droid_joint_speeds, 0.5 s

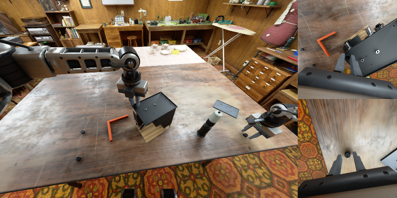R joints 83 74 -124 71 -76 51 -113, 367 -554 26, 0 0 -100, 97 26 0, 34. L joints 93 25 -97 99 -88 85 59, 427 64 214, 0 1 -100, -26 -97 0, 17. Torso joints 444. Base. Head 0 46. Camera 121 0 558, 70 0 -72, 0 -100 0

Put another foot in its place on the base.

[-0.03, -0.02, 0.00, -0.02, 0.02, -0.02, -0.01, 0.69, -0.01, 0.00, -0.01, 0.00, -0.01, -0.01, 0.00, 0.90, 0.000, 0.000, 0.000, 0.000, 0.00, 0.00]
